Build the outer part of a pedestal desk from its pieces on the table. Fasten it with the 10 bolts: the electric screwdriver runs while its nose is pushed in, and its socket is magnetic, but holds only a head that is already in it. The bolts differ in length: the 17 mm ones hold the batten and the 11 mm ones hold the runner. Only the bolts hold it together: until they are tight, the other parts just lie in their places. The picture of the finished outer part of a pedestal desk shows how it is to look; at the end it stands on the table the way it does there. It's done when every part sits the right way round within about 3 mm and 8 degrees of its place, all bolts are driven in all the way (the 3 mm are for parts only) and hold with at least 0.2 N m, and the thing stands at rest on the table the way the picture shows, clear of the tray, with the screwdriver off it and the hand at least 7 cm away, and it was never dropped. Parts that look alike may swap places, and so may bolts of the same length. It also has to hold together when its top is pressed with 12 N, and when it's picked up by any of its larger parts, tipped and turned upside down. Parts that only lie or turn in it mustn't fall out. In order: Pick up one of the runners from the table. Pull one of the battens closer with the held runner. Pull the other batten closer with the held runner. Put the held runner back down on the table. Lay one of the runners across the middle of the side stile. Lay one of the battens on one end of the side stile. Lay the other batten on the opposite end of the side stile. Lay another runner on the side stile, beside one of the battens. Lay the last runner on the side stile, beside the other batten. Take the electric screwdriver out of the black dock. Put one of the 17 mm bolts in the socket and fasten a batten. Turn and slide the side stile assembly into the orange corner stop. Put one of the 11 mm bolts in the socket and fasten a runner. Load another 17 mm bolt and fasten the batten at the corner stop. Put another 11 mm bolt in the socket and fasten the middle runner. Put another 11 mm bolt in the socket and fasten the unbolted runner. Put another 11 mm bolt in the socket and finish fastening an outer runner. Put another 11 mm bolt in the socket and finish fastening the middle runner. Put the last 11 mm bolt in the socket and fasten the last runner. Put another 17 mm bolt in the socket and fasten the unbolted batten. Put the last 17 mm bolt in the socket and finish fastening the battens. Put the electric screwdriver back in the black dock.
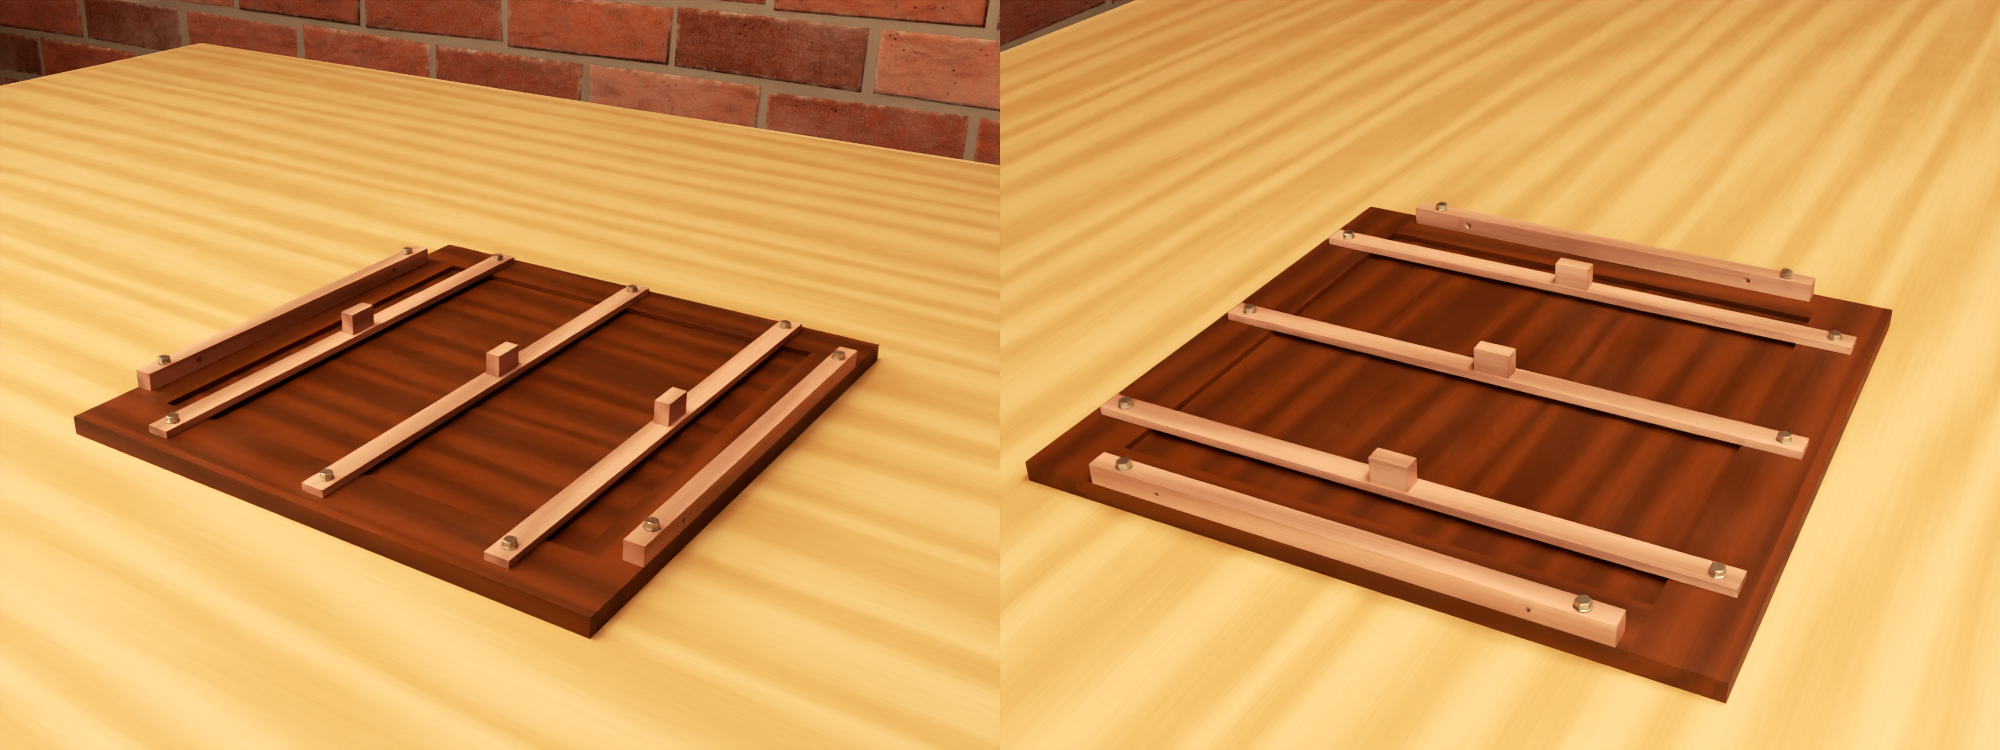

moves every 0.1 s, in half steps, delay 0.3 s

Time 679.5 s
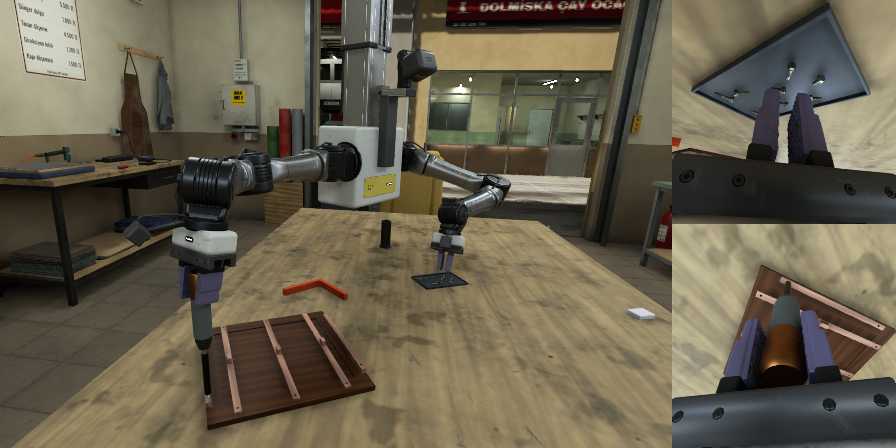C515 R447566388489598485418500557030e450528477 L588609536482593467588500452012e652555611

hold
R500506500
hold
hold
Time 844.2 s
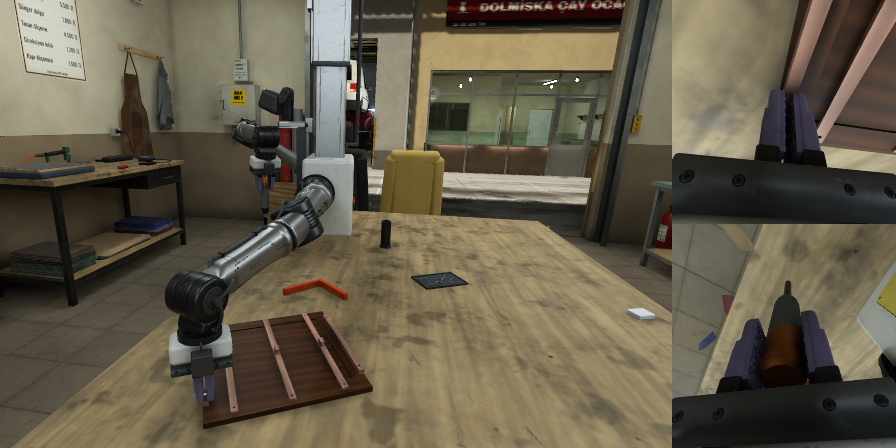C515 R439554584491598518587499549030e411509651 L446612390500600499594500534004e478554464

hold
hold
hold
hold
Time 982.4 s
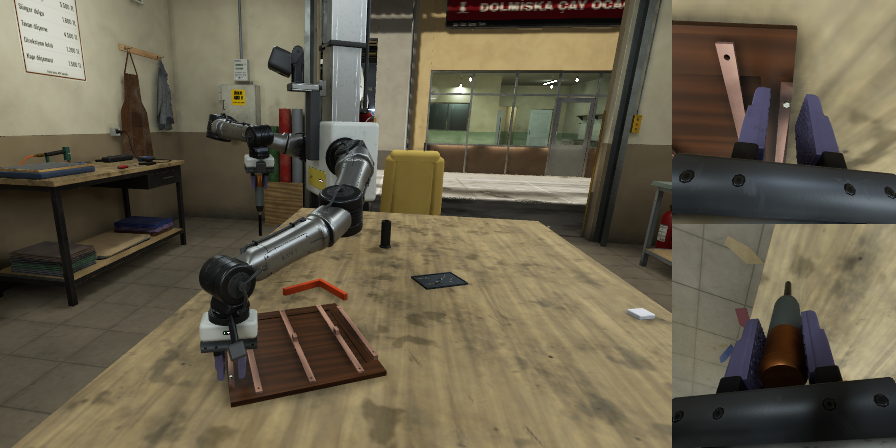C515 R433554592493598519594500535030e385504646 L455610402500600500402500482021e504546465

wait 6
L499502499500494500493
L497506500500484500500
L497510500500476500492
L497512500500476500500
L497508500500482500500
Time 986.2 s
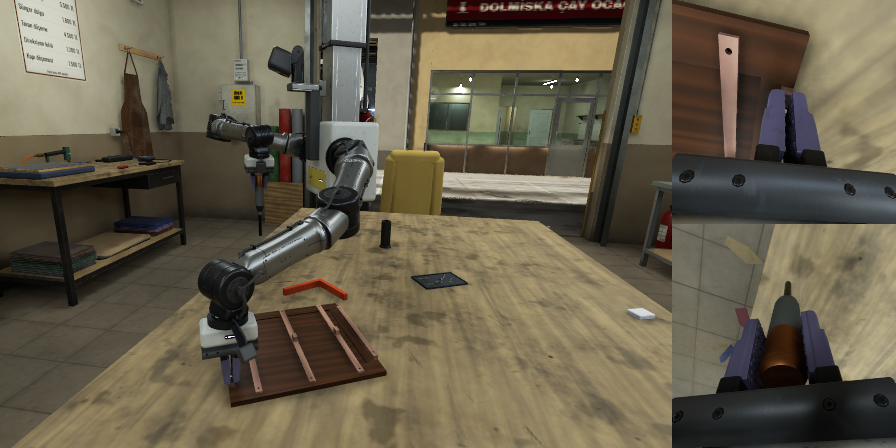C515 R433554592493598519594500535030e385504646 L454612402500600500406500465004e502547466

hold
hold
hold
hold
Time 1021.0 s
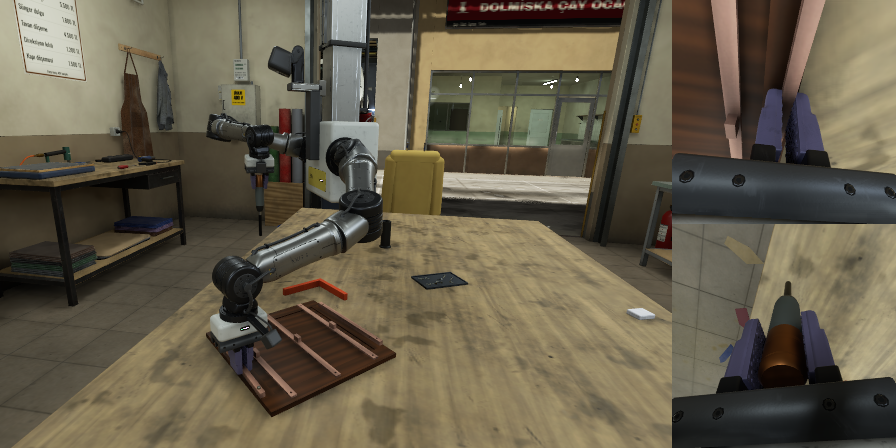C515 R433554591493598519594500535030e385504646 L458614411500600500422500437008e516549465

L540500479499462499500
L539498483499462499500
L538498488500464500500
L539498489500462500500
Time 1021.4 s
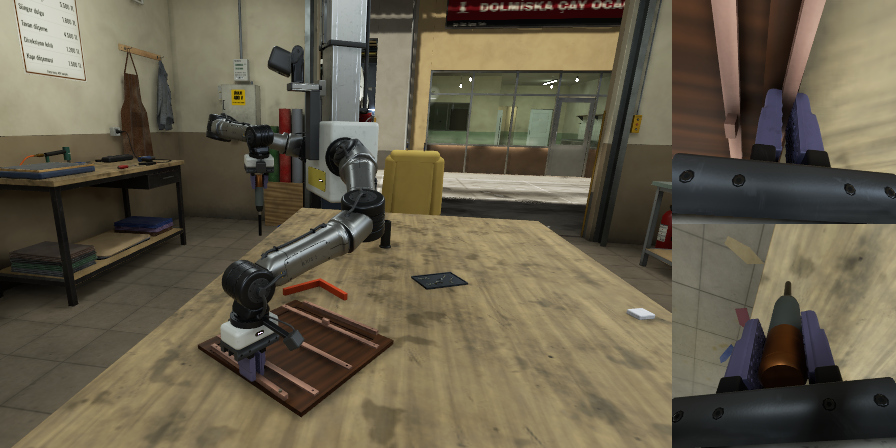C515 R432554592493598519594500535030e385504646 L465614407500600501439500421008e518548465

L538500491500464500500
L538500491500464500500e523482499
L541500493500464500500
L542500495500464500500
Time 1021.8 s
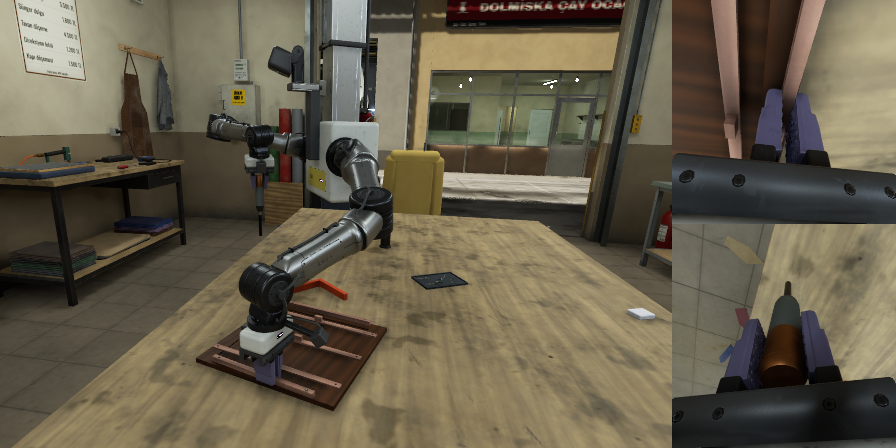C515 R433554592493598519594500535030e385504646 L473614404500600500460500408008e523546465

L541500499500466500500
L543498500500462500500
L543498503501462499500
L540500506501466499500
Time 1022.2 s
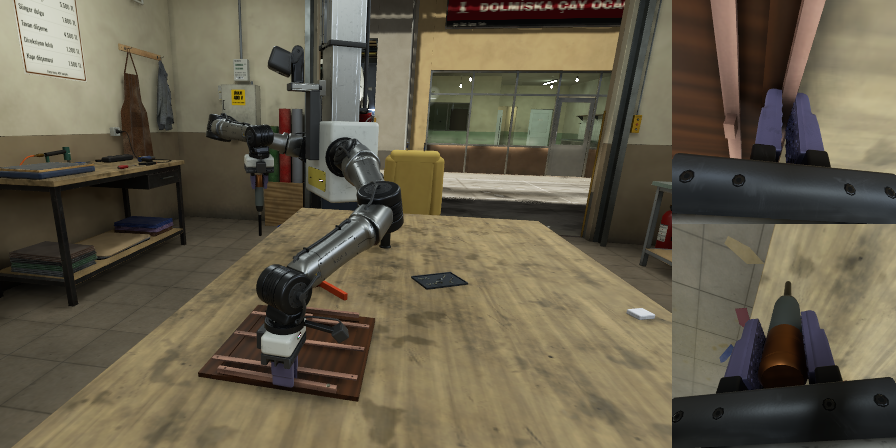C515 R433554592493598519594500535030e385504646 L481614403500600500482500402008e529543465

L537500509500464500500
L539500513500464500500
L539500516500464500500
L538500518500464500500
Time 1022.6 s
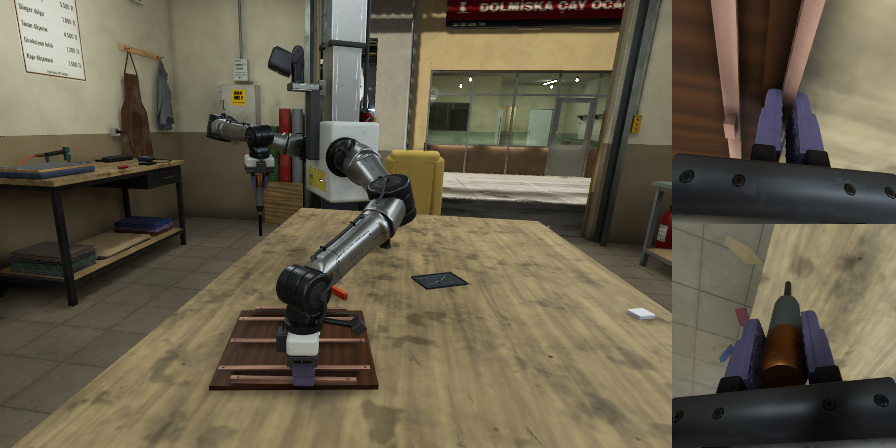C515 R433554592493598519594500535030e385504646 L489614404500600500506500400008e535538465

L539500519501464499500
L535500521501464499500
L535500523501462499500
L533500526501462499500
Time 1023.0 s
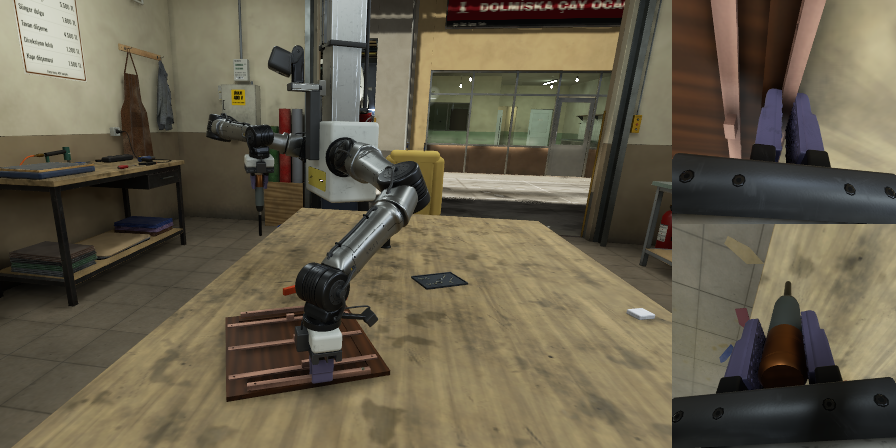C515 R433554592493598519594500535030e385504646 L497614407499600499530499405008e541530466

L533500529501462499500
L529500531501464499500
L527498530501466499500
L526498531500464500500
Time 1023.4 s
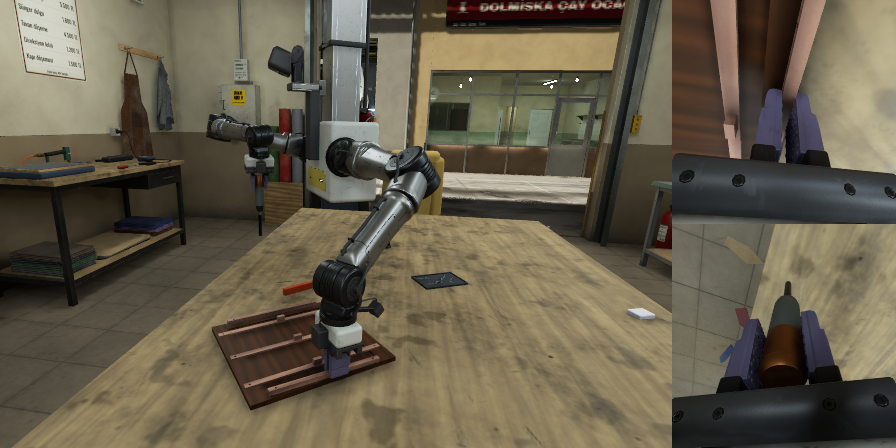C515 R433554591493598519594500535030e385504646 L504614412500600499553499415008e545522467

L525500533500462500500
L522498533501464501500
L518498534503464500500
L516498536501462499500
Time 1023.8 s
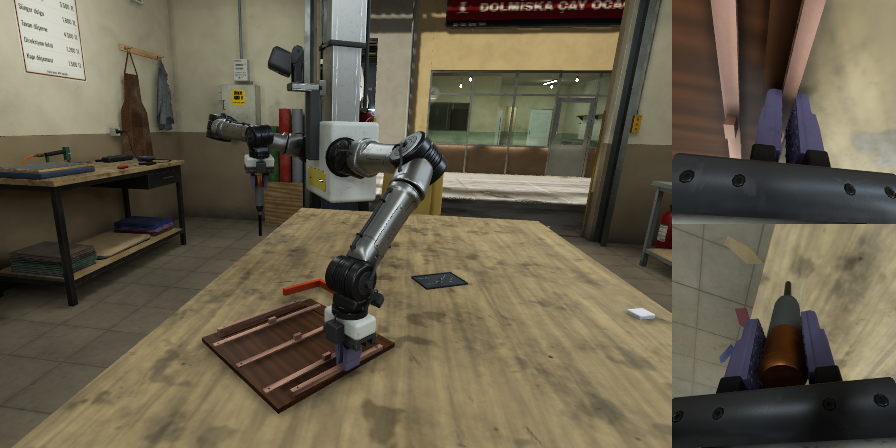C515 R433554592493598519594500535030e385504646 L510614418500600499571499430008e548514468

L516500536501462499500
L515500535500464500500
L514500536500462500500
L511500539500464500500
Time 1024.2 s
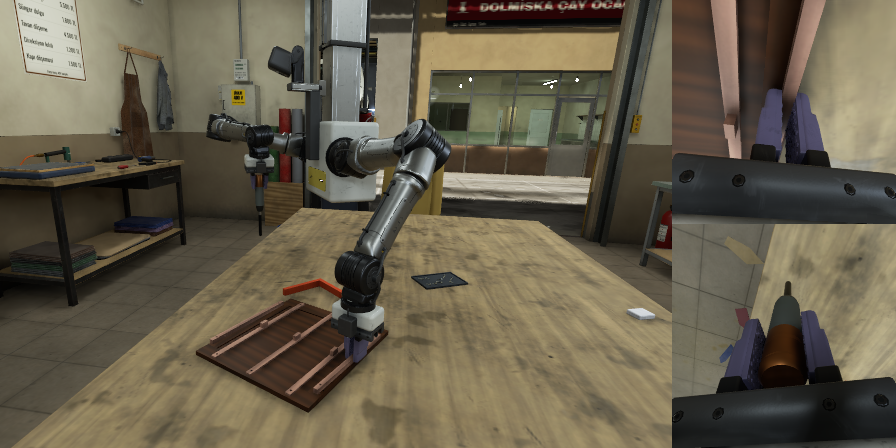C515 R432554592493598519594500535030e385504646 L513614426500600499585500448008e549508470

L507500541503462500500
L501500541503464500500
L501500541501462501500
L498500541500464500500e499484504
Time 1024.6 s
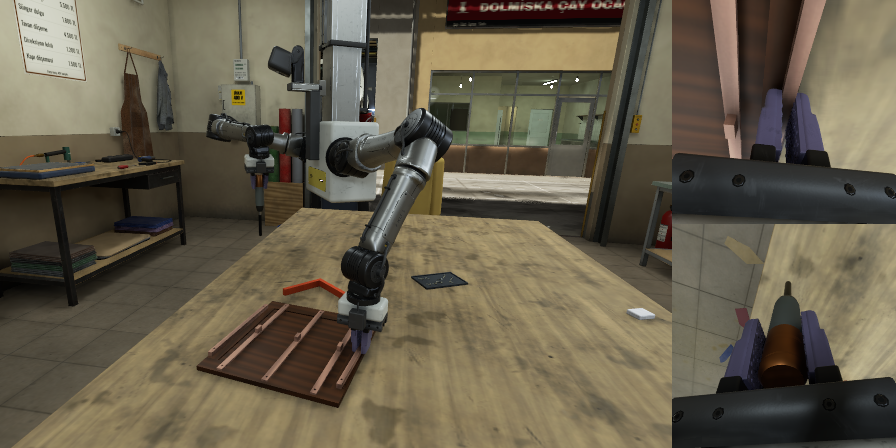C515 R433554592493598519594500535030e385504646 L516614433500600499595500469008e549502471

L497500540501464501500
L491500537501464501500
L490500539503464500500
L487500539501462499500
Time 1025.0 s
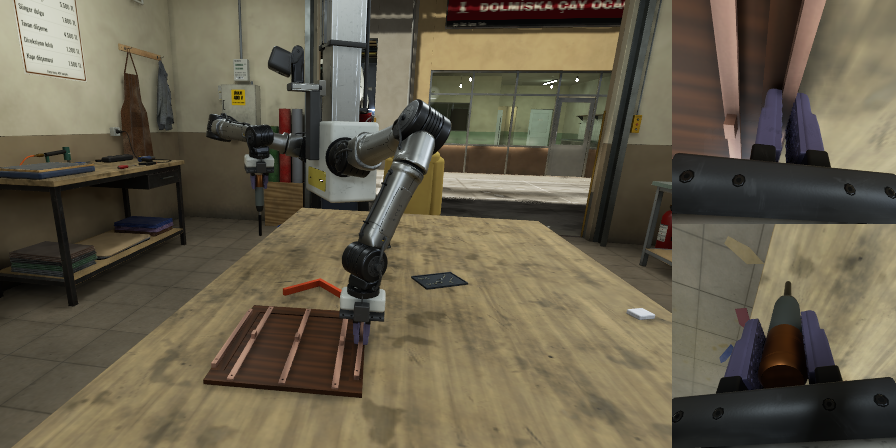C515 R433554591493598519594500535030e385504646 L516614442500600499600500494008e548499472

L487500539500462500500
L484500536501464501500
L483500531501468501500
L485500526503472500500
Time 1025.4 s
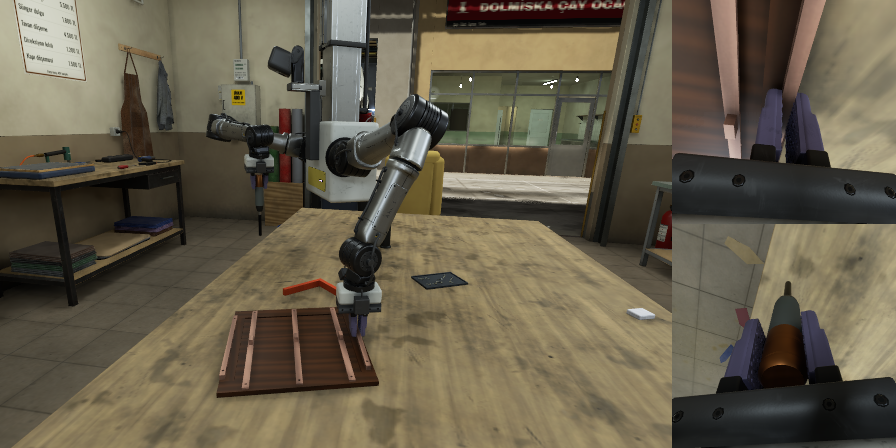C515 R432554591493598519594500535030e385504646 L514614449500600499599500517008e546496472

L486500522500474500500
L488500519500476500500
L490500515500478500500
L492498509500484500500
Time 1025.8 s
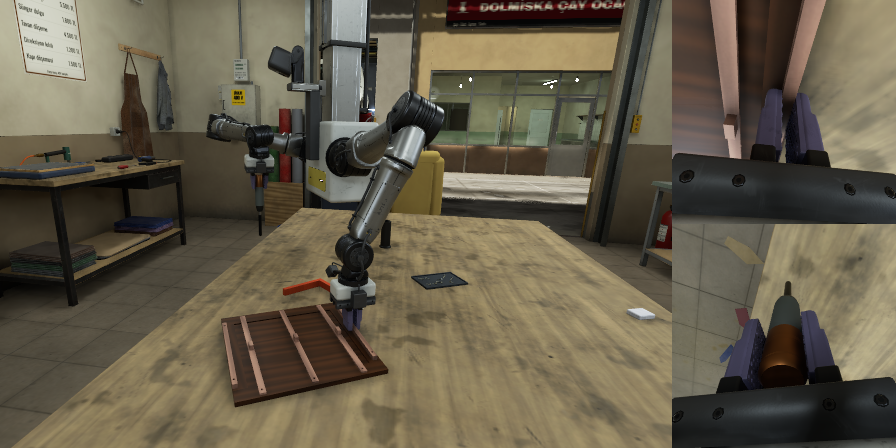C515 R432554591493598519594500535030e385504646 L511614455500600499594500535008e544495472

L493498507501486501500
hold
hold
hold
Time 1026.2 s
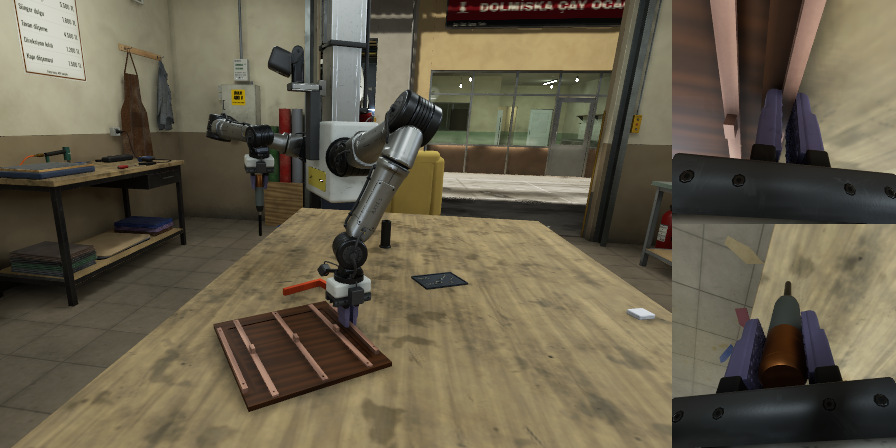C515 R432554592493598519594500535030e385504646 L509614458500600499589500546008e543494471

hold
hold
hold
hold
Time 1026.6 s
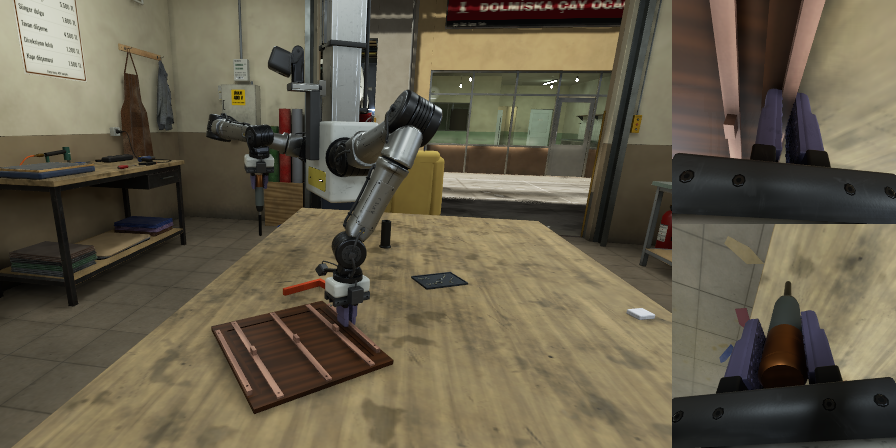C515 R432554592493598519594500535030e385504646 L508614458500600499588501547008e543494471

hold
hold
hold
hold
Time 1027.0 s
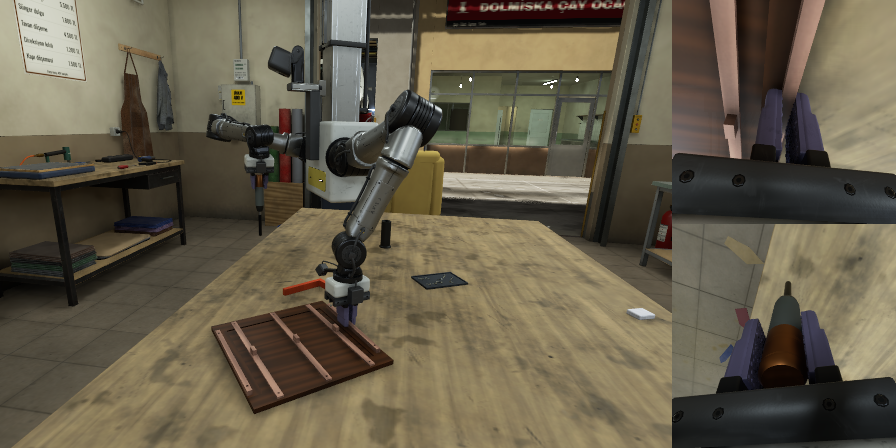C515 R432554592493598519594500535030e385504646 L508614458500600499588501547008e543494472

hold
hold
hold
hold
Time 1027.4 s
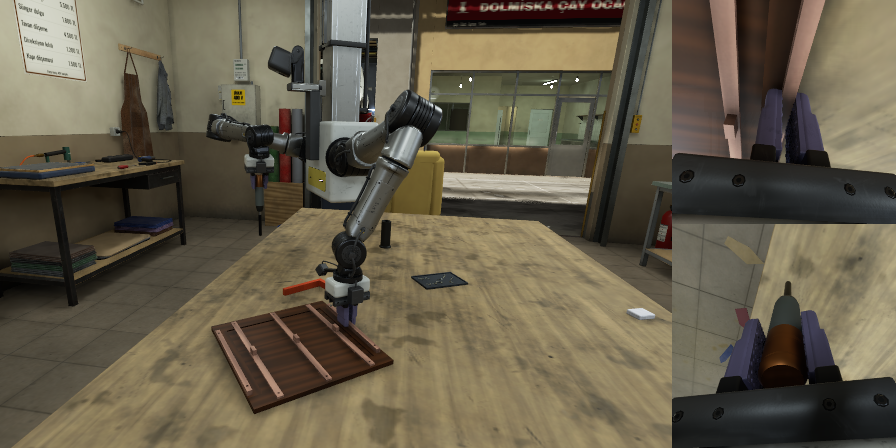C515 R432554592493598519594500535030e385504646 L508614458500600499588501547008e543494472

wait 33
L500500500
L500500500501498499514
hold
L500500500
hold
hold
hold
hold
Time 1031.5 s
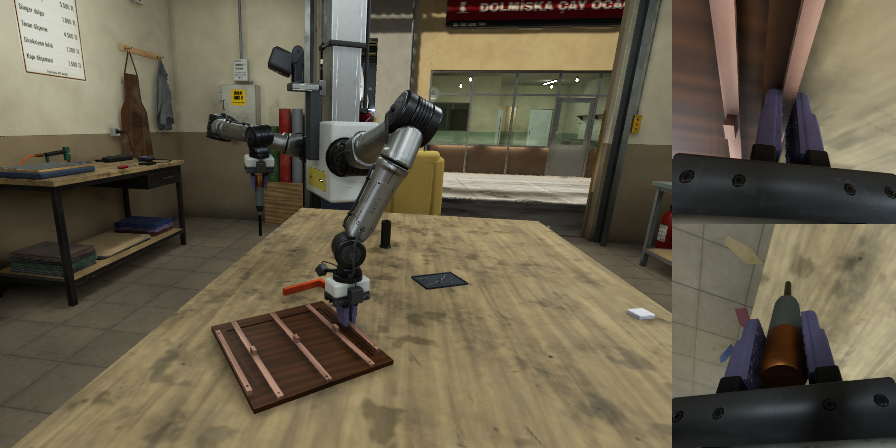C515 R432554592493598519594500535030e385504646 L508614458500600499588500547012e543495471

hold
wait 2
R499498499 L500498500
R494494498 L499488501
R486488495 L499470501
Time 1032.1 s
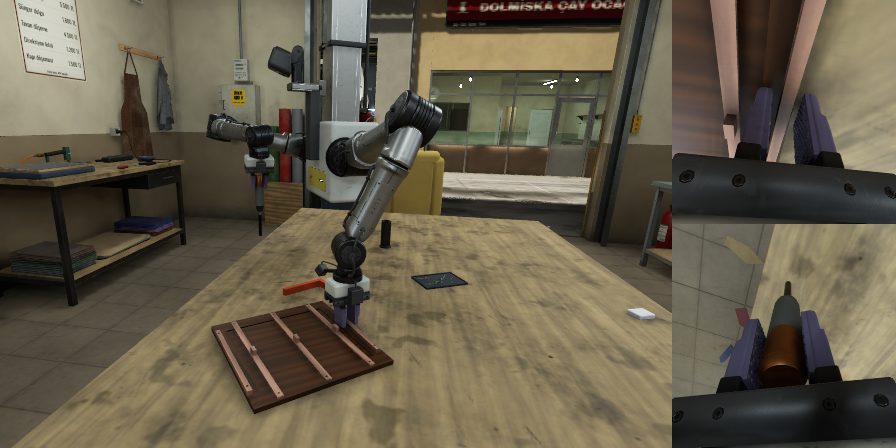C515 R433554591493598519594500535030e385504646 L508614458501600500588500548022e543495471

R475480492 L499448501
R465474488 L499430501
R456468483 L499418501
R452466482e502480513 L501414501
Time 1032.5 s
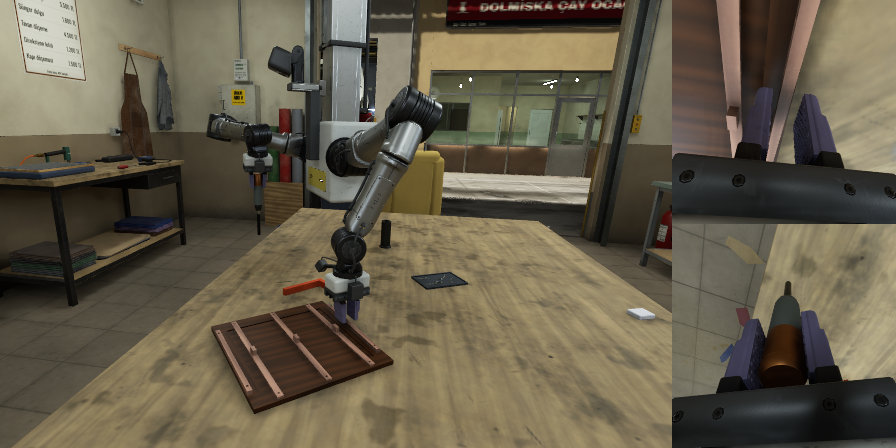C515 R430552591493598519594500535030e385504647 L508608459501600499588500548022e543489474

R452464479e511458512 L501418501
R452464479 L500428500
R455466481e507474507 L500448500e515468529
R459470485 L501466499
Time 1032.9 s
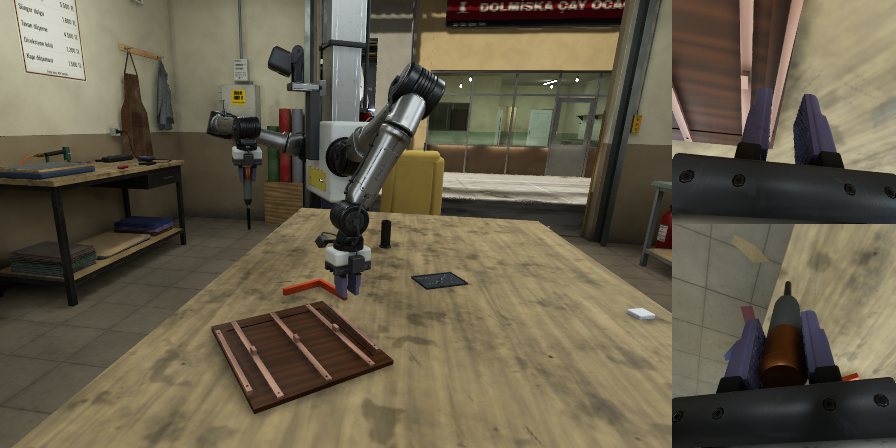C515 R420545587493598519594500535030e385499650 L508591459501600499588500548022e547476482

R471480490
R483488495
L500500500
hold
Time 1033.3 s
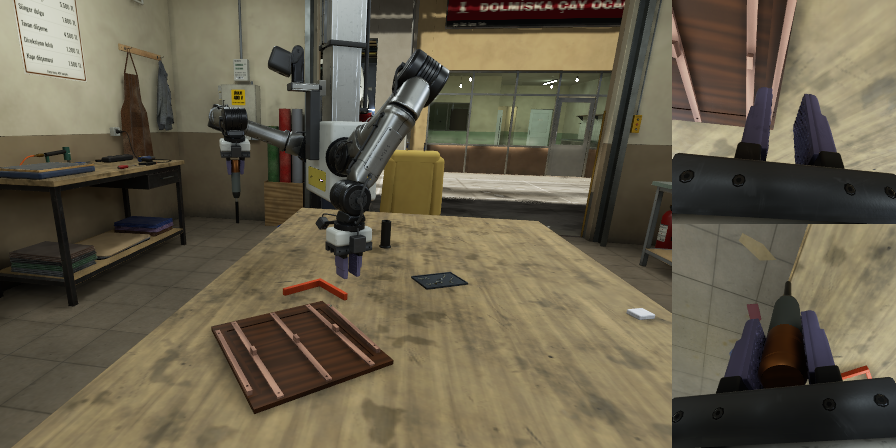C515 R412540584493598519594500535030e386495651 L509583459501600499588500548022e549471486

R499498499
hold
hold
hold
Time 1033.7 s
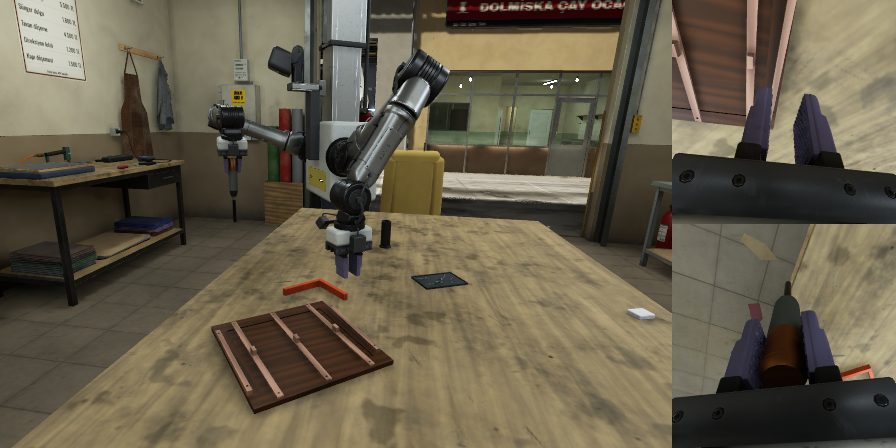C515 R411539584493598519594500535030e386495651 L509583459501600500588500548022e549471486

B500500502
B500501508
B499501517
B498501527
R503500500 B497501536
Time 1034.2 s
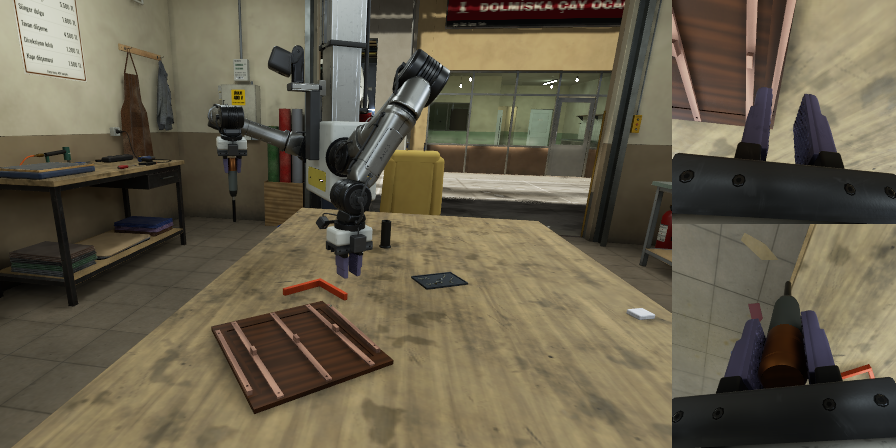C515 R412539583493598519594500535030e386495650 L510583459501600500587500549022e550471487

B497502545
B497503553
B496503561
B495503568
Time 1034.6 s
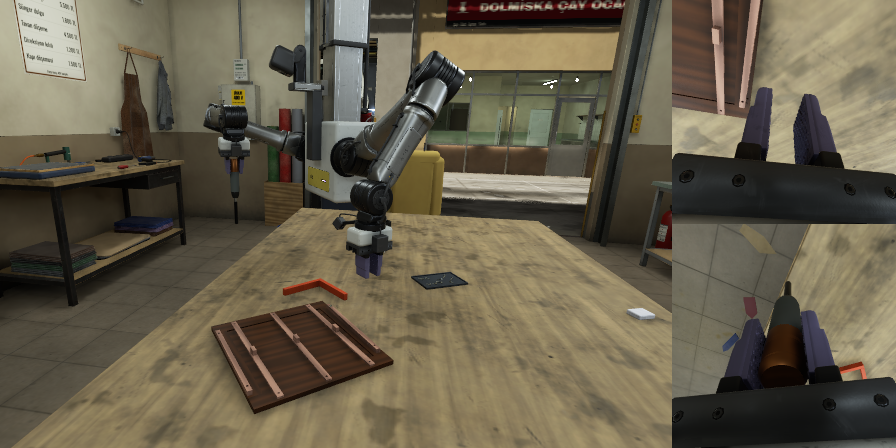C515 R416539574491598519590500544030e384495638 L526583460501600500582500557022e564471492

B495504574
B496505578
B496505582
B495505584
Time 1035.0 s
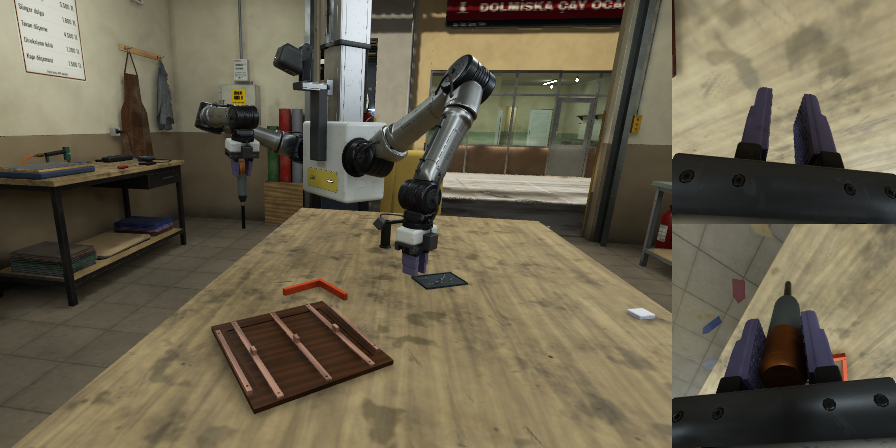C515 R428539557488598517580500560030e384495614 L557583467501600500570500572022e588471504

B495505586
B496506586
B497507585
B497507582
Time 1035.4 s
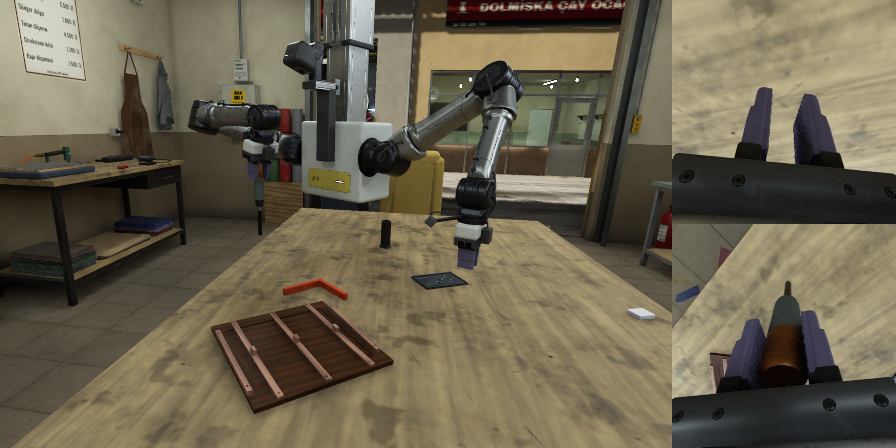C515 R446539540484598513563500578030e390495585 L594583482501600500551500586022e615471526

B497506579
L500502503500500500500 B498505574
B499505569
L497500497 B499505563
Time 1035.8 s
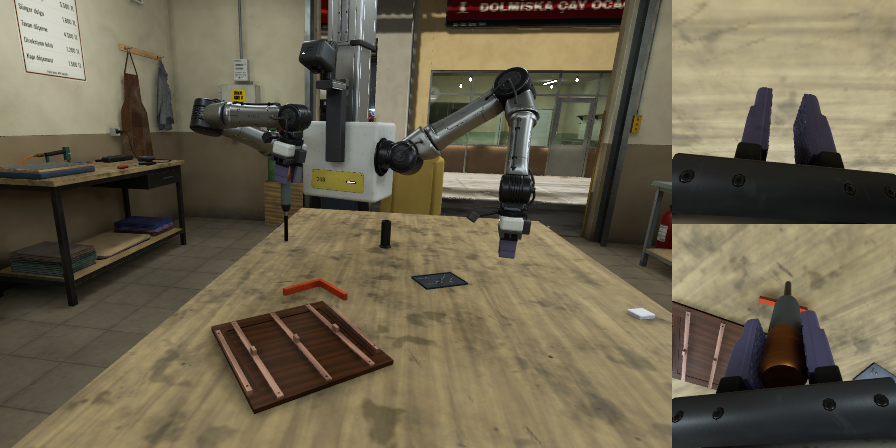C515 R469539526481598509543500590030e404495556 L626583505501600500529500596022e635471553

B499504556
B499504547
B500503538
B500502529
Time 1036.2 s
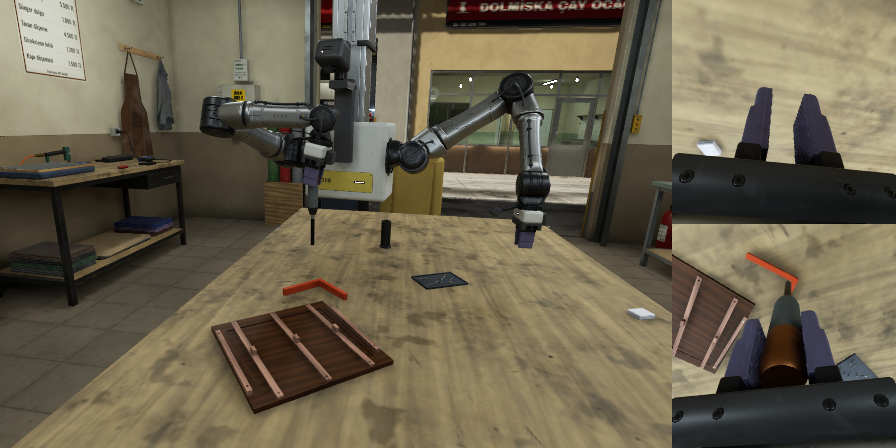C515 R488539519480598505525500597030e418495537 L645583527501600500511500599022e646471576

B500501520
B500501510
hold
hold
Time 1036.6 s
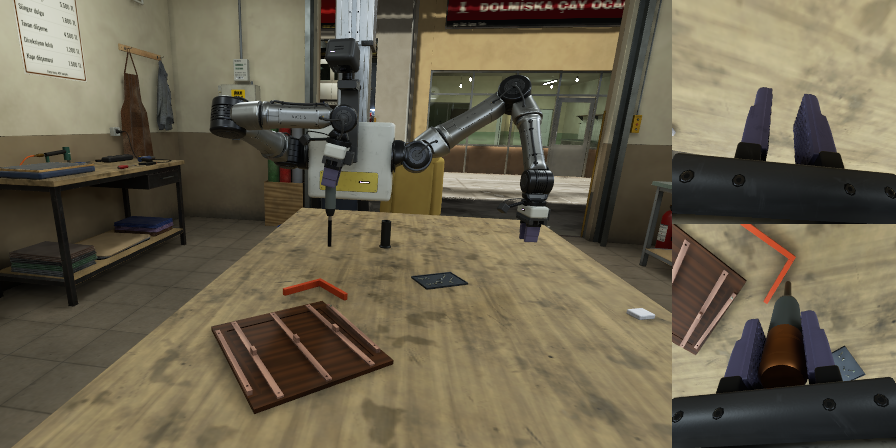C515 R497539516480598503516500599030e426495528 L653583539501600500502500600022e650471588

hold
hold
hold
hold
